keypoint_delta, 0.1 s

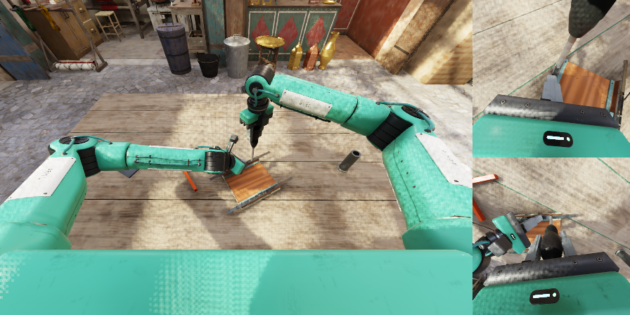R 71 447 454, 1 100 -1, 81 0 59, 37. L 32 589 431, 51 70 50, 71 0 -71, 0. Base. Head 0 52. Camera 640, 0 79 61, 100 0 0

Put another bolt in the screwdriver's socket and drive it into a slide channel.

R500474500508501506492501494 L501502500498501500498501500 B500500500 E500500
